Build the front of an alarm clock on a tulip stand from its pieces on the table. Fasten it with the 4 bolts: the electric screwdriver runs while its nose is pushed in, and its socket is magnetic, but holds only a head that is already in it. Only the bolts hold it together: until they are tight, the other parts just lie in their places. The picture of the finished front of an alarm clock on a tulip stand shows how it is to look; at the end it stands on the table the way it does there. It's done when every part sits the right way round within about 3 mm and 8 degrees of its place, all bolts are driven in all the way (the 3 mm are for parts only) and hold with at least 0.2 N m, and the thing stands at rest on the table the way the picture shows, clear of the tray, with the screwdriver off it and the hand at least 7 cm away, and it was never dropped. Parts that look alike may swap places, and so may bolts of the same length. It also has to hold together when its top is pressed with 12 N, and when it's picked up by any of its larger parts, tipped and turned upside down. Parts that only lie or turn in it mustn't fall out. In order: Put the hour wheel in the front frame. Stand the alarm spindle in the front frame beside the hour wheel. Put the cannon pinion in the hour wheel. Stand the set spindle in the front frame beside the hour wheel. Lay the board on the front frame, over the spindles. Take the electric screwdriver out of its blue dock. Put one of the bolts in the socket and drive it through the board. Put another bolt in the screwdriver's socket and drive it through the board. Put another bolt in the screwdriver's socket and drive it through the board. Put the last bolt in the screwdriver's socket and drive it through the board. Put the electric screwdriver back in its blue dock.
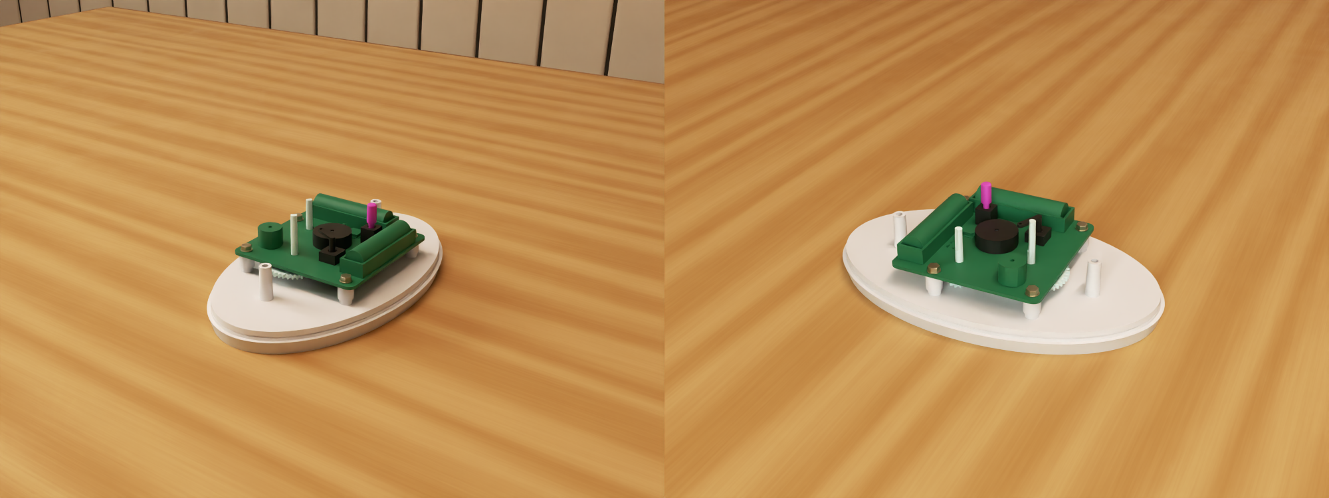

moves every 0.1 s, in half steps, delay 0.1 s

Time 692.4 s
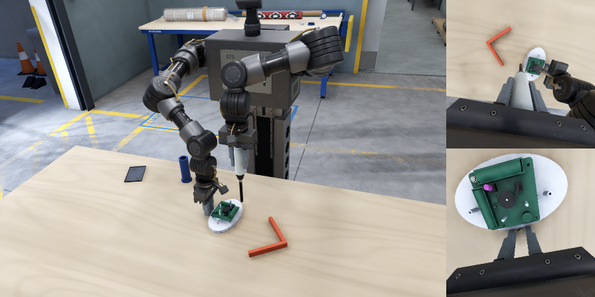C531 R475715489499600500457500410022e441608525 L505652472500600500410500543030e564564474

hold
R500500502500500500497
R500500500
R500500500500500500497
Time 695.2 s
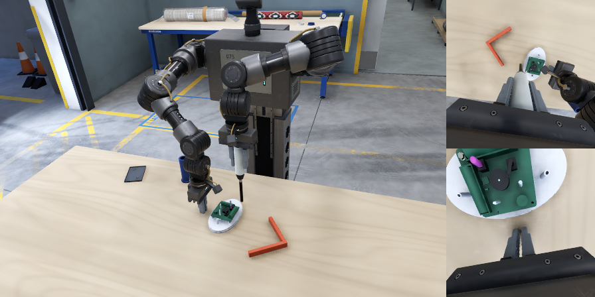C531 R468716492499600501457500410007e434607526 L506652472500600500410500543030e564564474

R495500503
hold
R500500500500500500513
hold
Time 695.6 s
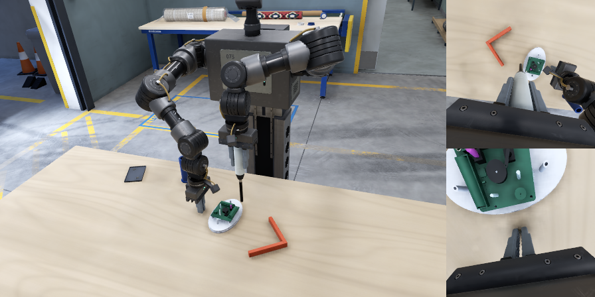C531 R467716492500600501457500410007e434607527 L505652472500600500410500543030e564564474

hold
hold
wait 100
R500500502500498500500
R497498503500496500500
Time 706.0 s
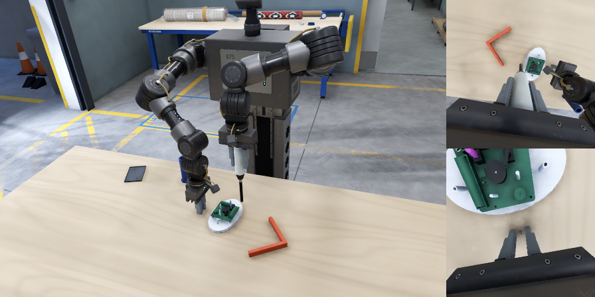C531 R467716492500600501457500410020e434607527 L505652472500600500410500543030e564564474

R491496506498492500500
R489496506
R489498504500498500500
R492500502
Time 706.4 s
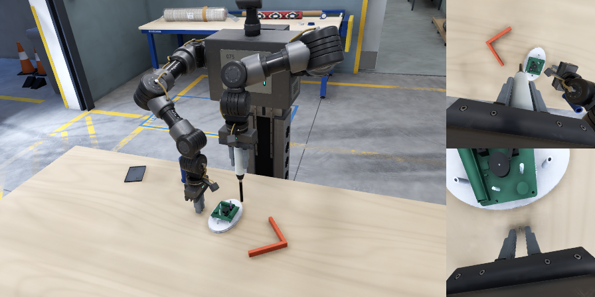C531 R465715493499600500461500408020e432606527 L505652472500600500410500543030e564564474

hold
hold
R500498500500500500489
hold
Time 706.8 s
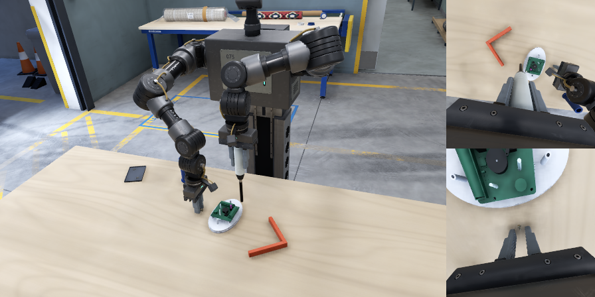C531 R465715493499600500460500408014e432606527 L506652472500600500410500543030e564564474

hold
hold
R500502502
R500504502
R500504502
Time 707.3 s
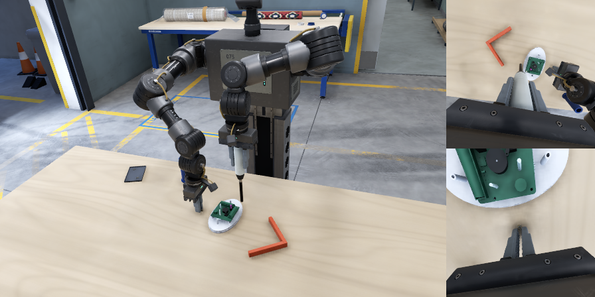C531 R465716494500600500460500408007e432606527 L506652472500600500410500543030e564564474

R500502500500500500503
R502502500500500500503
R504502499500500500503
R505502497500500500497
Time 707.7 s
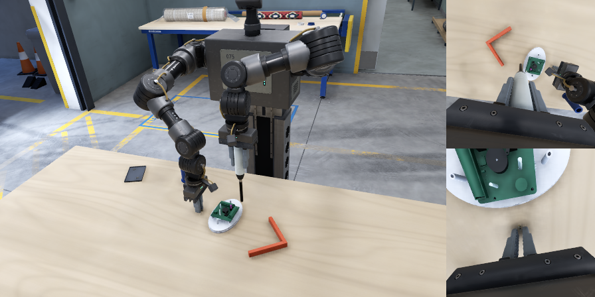C531 R465716494499600500460500408010e432606527 L505652472500600500410500543030e564564474

hold
R506502499500500500495
hold
hold
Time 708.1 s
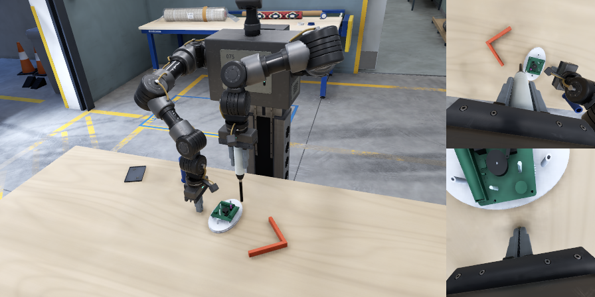C531 R465716493499600500460500408001e433606527 L505652472500600500410500543030e564564474

hold
hold
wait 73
R500500502 L498498500500498500500
R500488500499500496500 L480498502500494500500
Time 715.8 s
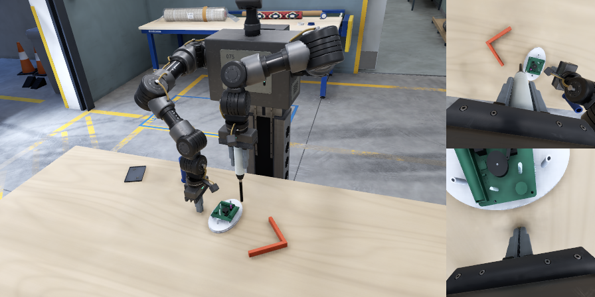C531 R466716493499600500460500408002e433606527 L505652472500600500410500543030e564564474

R500474498496500493500 L457498507500488500500e456494513
R494466493492500483500 L440496509500484500500e439486523
R490468490486500470500 L435496510500484500500
R485474487481502457500 L440496508500484500500
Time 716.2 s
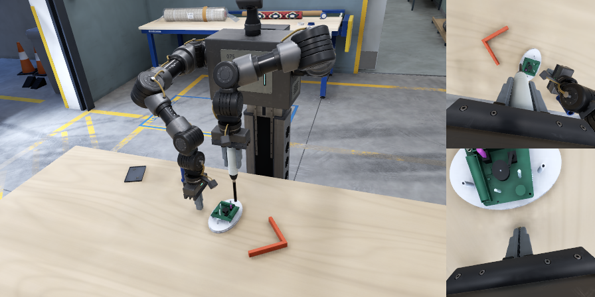C531 R465711492507600497460500408002e423603531 L497652473501600500406500535030e553563478

R486478481476502446500 L445498510500486500500
R485480479473502440500 L437498509498482500500
R481478479470502437500 L422500510498478500500
R479474478470502435500 L409498513500476500500
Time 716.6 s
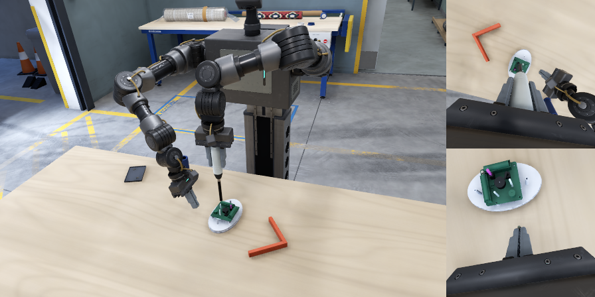C531 R463706488543588480459499409002e401611548 L484652475501600500403501523030e540565483

R477472478470502437500 L405498514500474500500
R477472476470502437500 L411498513498476500500
R477472478473502438500 L424500510498480502500
R484474481476502444500 L450498506500486502500
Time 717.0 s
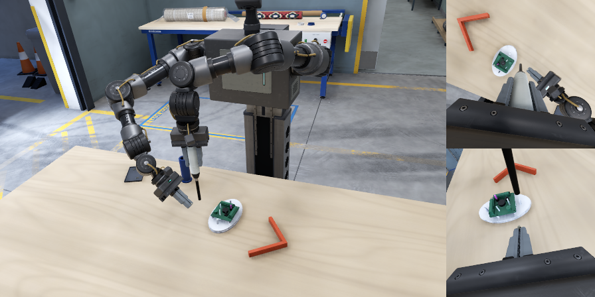C531 R458700483575556464457500410002e392627562 L465652477501600500400501506030e522570494

R492478483478502454500 L474498501500492500500
R507486484485502468500 L490498500
R519492484492500481500
R520496488496500491500
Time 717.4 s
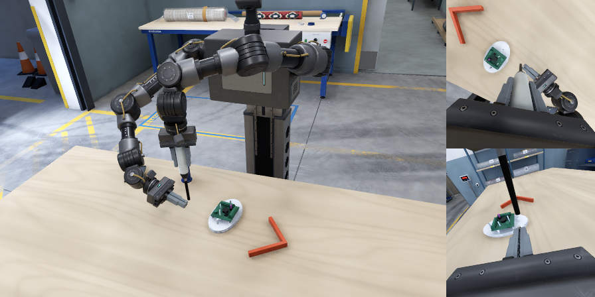C531 R457696479587527458457500410002e396638565 L459652478501600500400501501030e518572497

R513500493
R508500498 L500496500
hold
hold
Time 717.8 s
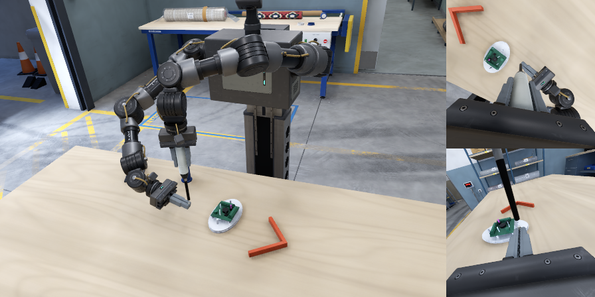C531 R460696478587525458457500410002e397640565 L459652478501600500400501501030e518572497

hold
hold
hold
hold
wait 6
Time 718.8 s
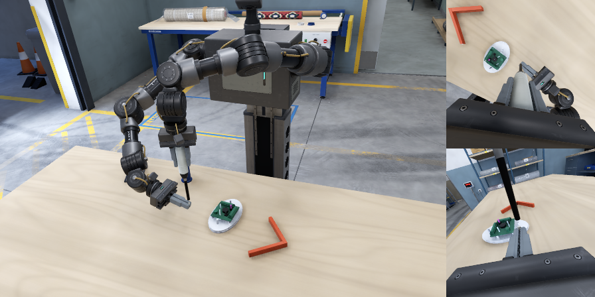C531 R460696478587525458457500410002e397640565 L459652478501600500400501501030e518572497

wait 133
L502502502
L503506503500500502500
L501508504
L500508502
L500510500
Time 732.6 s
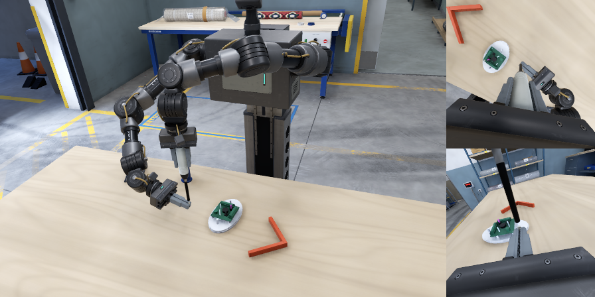C531 R460696478587525458457500410002e397640565 L459653478500600500400500501030e518573496

R500498500 L500510500
L502508500
R500498500 L502506500
L502504502
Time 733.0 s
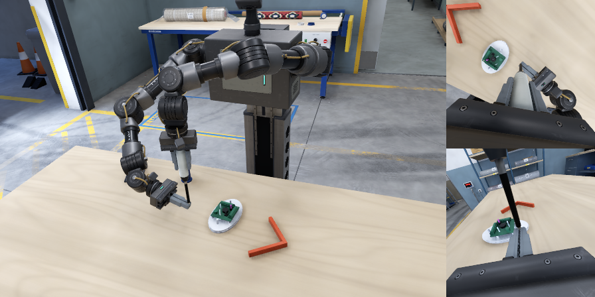C531 R459696478587525458457500410002e397640565 L459655478500600500400500501030e518574496

L500502502
L500502502
hold
L502502502
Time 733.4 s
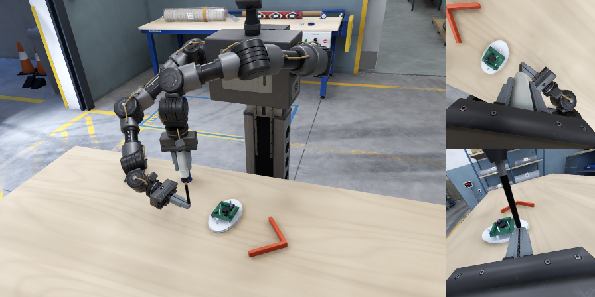C531 R459696478587525458457501410002e397640565 L459656478500600500400500501030e518574495

hold
hold
hold
hold
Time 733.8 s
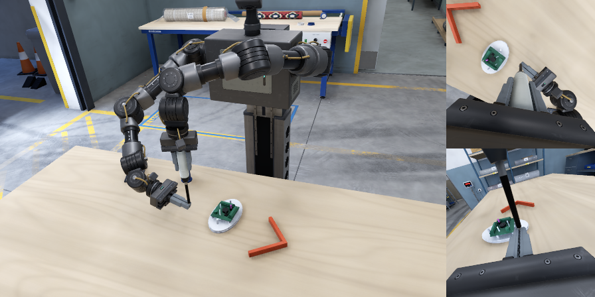C531 R460696478587525458457500410002e397639564 L459656478500600500400500501030e519574495

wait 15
L500504502
L500506502
hold
L500508502
L502508502
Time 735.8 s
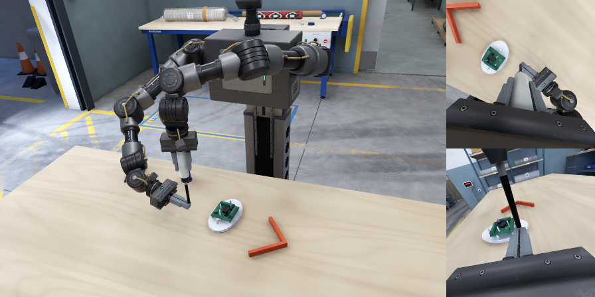C531 R459696478587525458457500410002e397639564 L459656478500600500400500501030e519574495

L502508502
hold
hold
L500506502
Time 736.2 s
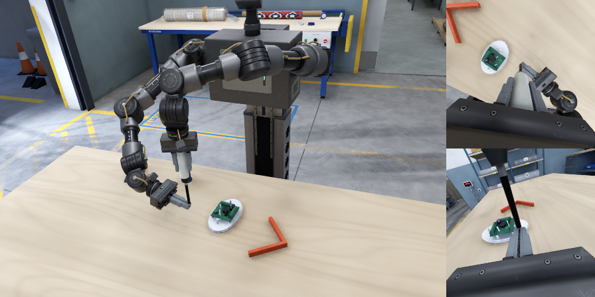C531 R460696478587525458457500410001e397639564 L459657478500600500400500501030e519575495

hold
hold
L500502502
L500500502
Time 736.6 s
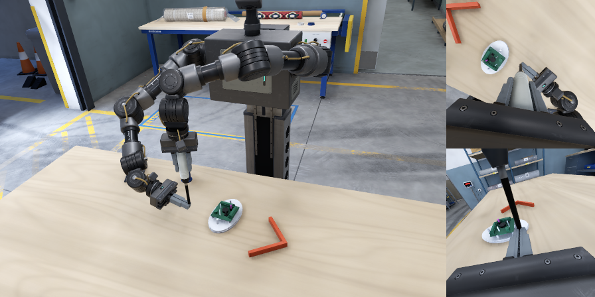C531 R459696478587525458457500410001e397639564 L459657478500600500400500501030e519575495

L500498502
hold
L500500502
hold
L500500502500500500500
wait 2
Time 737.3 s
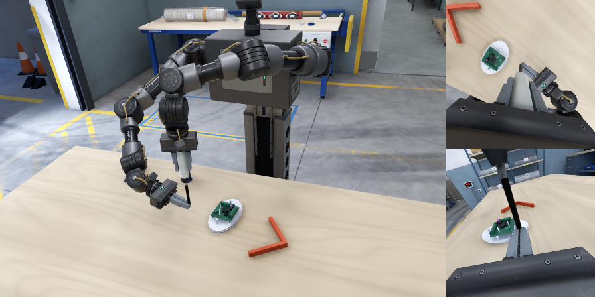C531 R459696478587525458457500410002e397639565 L459656478500600500400500501030e518574495

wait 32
R500498500500500498514
R500498500500500498508
hold
hold
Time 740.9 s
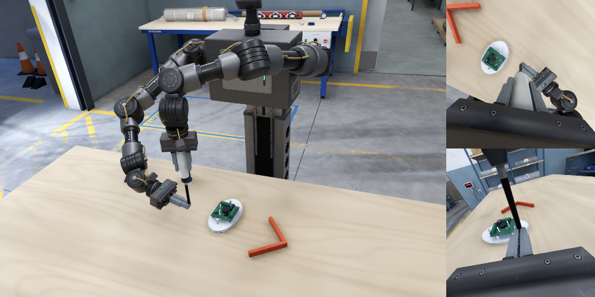C531 R459696478587524458457501410010e397640565 L459656478500600500400500501030e518574495

R502500502
hold
hold
hold
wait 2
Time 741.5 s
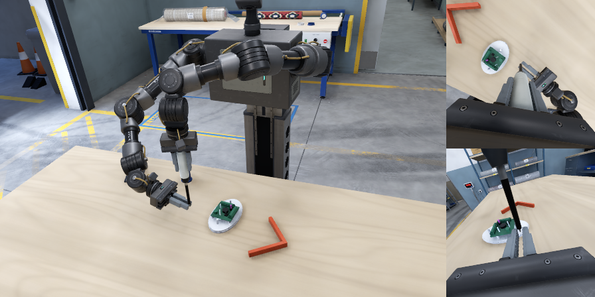C531 R460696478588524458457501410010e397640565 L459657478500600500400500501030e518574495

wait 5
L502498500
hold
hold
hold
hold
R497498505 L502496500
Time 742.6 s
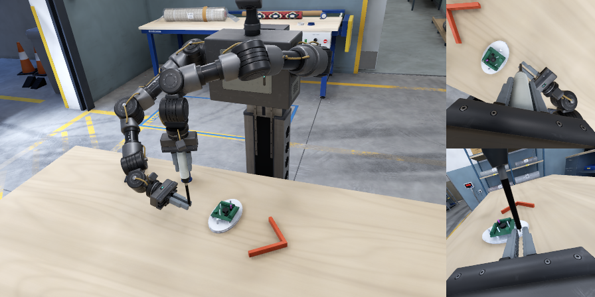C531 R460696478588524458457501410010e397640565 L459657478500600500400500501030e519574495

R491496514500500502500 L507490496500502500500
R489494527501500504500 L516484488500506500500
R503494544504500507500 L530488477500512500500
R521498559505500513500 L546496468500518500500e542480469
